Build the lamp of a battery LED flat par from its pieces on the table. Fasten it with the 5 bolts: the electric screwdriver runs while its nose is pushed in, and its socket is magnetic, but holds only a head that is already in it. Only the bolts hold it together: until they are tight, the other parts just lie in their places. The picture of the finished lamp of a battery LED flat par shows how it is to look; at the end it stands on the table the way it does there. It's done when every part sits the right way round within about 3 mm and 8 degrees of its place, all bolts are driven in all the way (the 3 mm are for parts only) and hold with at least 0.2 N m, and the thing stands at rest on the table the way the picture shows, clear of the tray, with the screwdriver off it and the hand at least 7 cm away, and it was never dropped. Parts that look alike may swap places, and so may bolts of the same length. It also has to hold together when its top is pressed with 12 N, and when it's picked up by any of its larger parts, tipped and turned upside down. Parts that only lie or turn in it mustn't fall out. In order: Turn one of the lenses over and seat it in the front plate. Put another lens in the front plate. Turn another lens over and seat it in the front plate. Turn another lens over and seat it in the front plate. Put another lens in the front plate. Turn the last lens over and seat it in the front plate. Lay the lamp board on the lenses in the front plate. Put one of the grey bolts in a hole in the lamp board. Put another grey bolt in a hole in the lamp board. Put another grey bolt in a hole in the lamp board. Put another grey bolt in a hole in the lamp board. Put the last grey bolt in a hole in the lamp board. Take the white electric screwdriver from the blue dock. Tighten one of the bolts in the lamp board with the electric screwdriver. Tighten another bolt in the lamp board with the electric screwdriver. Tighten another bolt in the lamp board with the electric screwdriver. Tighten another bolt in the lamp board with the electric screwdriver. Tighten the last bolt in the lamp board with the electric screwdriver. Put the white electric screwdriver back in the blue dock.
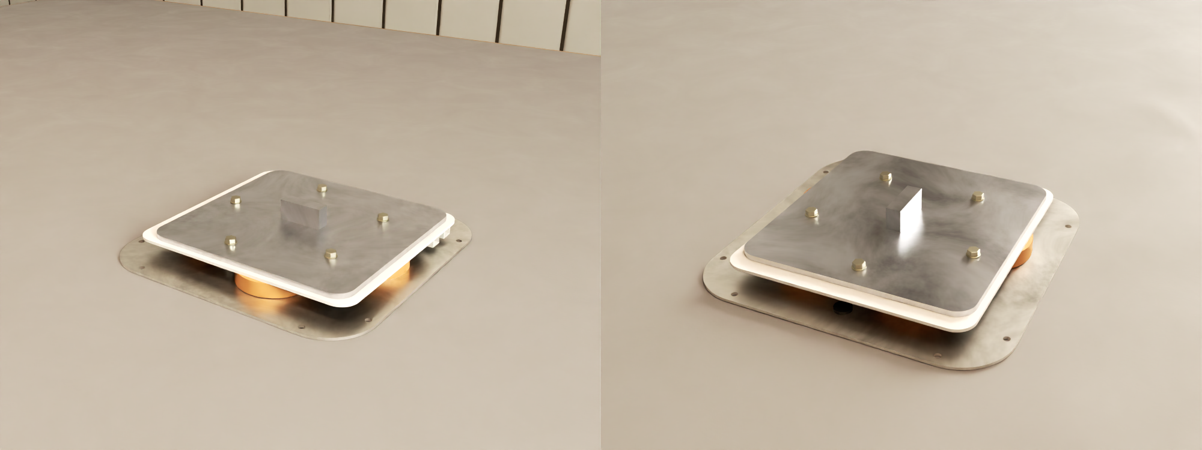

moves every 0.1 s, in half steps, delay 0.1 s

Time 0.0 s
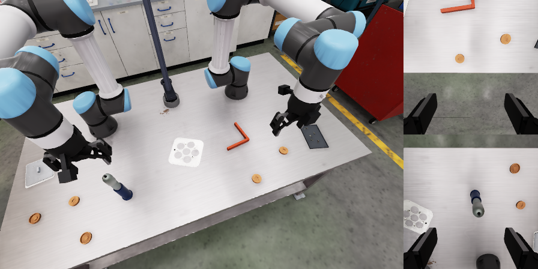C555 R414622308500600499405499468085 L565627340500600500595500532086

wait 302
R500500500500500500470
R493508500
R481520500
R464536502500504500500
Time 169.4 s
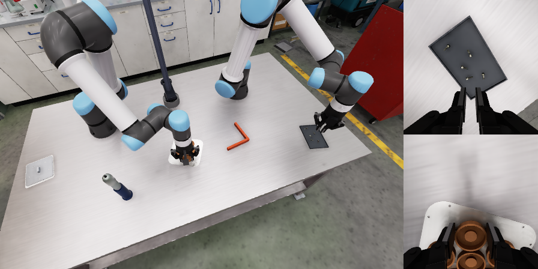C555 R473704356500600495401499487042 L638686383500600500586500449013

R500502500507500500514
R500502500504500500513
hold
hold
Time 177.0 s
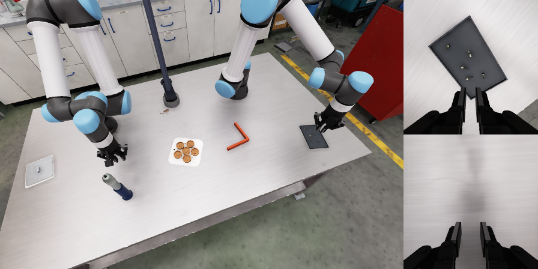C555 R392691352500600500404501473026 L638686383500600500586500449013

R393492496501494503500
R393494496502494504500
R391494495502494504500
R393494496501494503500
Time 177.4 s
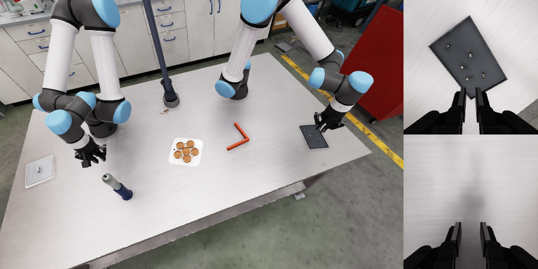C555 R368690351500600501405500469026 L638686383500600500586500449013

R395492495501494503500
R394492494502494504500
R393492496502494504500
R392494497501494503500
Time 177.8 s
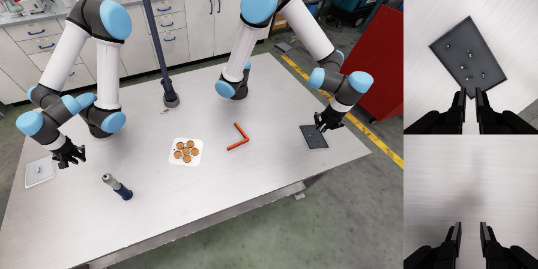C555 R345689350499600502406500465026 L638686383500600500586500449013

R393494496501494503500
R395494495501494503500
R393494496501494503500
R390496496501494503500
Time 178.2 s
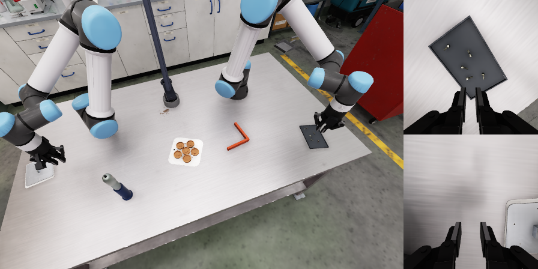C555 R322687349499600502408500460026 L638686383500600500586500449013

R393496496
R397496496501498503500
R408502498501498503500
R427516498501498503500
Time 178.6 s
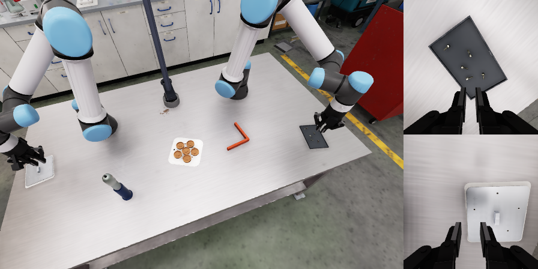C555 R300687348499600503409500458026 L638686383500600500586500449013

R453528497
R476532497
R491528499
R497514498
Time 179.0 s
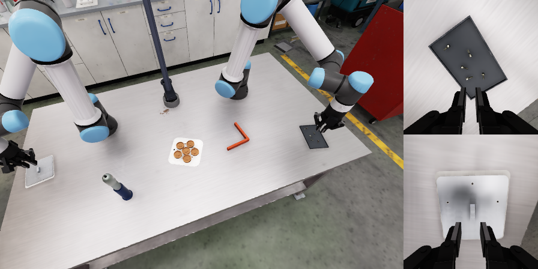C555 R289692348498600503410500457026 L638686383500600500586500449013

hold
R500500500
hold
hold
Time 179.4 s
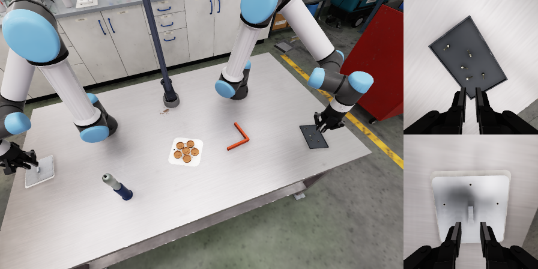C555 R288693348498600503410499457026 L638686383500600500586500449013

hold
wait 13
R501504498
R499516497498498499500
R499526497
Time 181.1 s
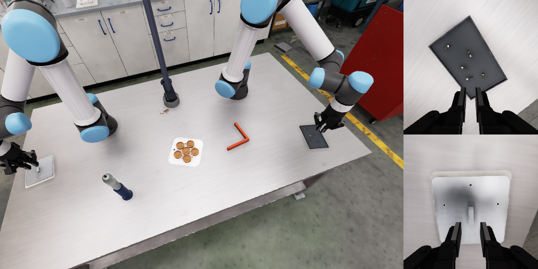C555 R288694347498600503410499457026 L638686383500600500586500449013

R501532498501498498500
R501530498500498500500
R501522498
R500514500
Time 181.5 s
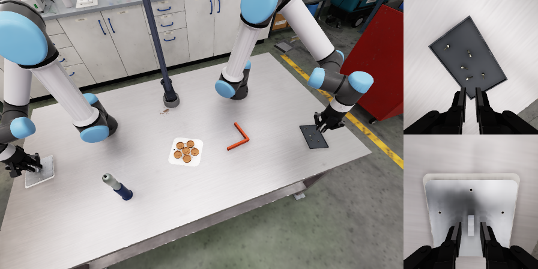C555 R289701347498600503411500455026 L638686383500600500586500449013

R500508500
R500504500500500500474
hold
hold
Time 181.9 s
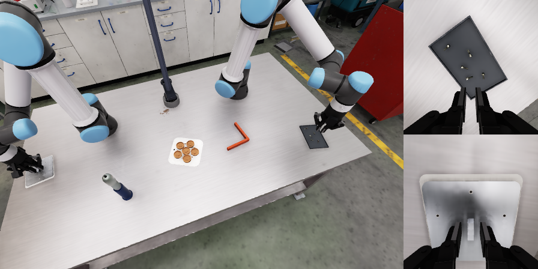C555 R289702347498600503411500455015 L638686383500600500586500449013

hold
hold
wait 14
R500486500
R500468500
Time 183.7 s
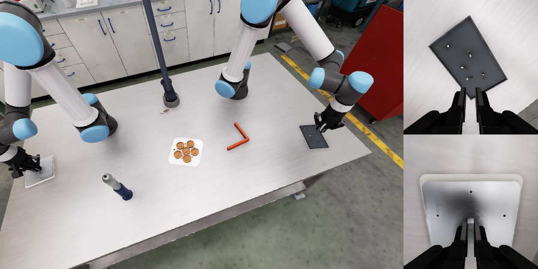C555 R289702347498600503411500455007 L638686383500600500586500449013

R506446501
R520434503
R544442505500504500500
R572464509501508498500
